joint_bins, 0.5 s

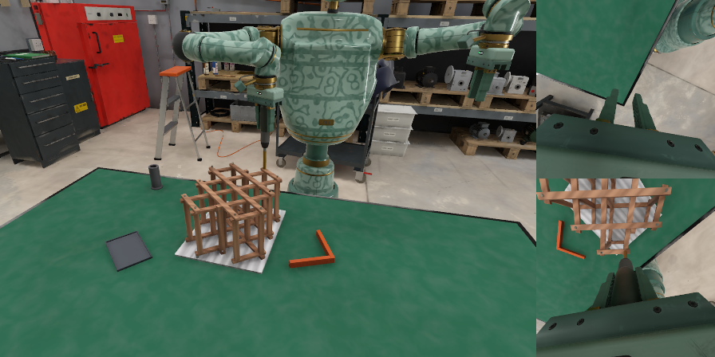R joints 93 58 -91 124 -124 107 -105, 377 -237 321, -1 2 -100, -69 -72 0, 34. L joints 109 58 -90 96 145 -127 -8, 465 336 446, 0 0 -100, -100 5 0, 26. Torso joints 419. Base. Camera 1309 -238 628, -88 1 -47, 0 100 2

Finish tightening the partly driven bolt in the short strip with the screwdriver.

133 128 128 128 131 131 118 57 128 129 128 129 128 128 128 61 128 128 128 128
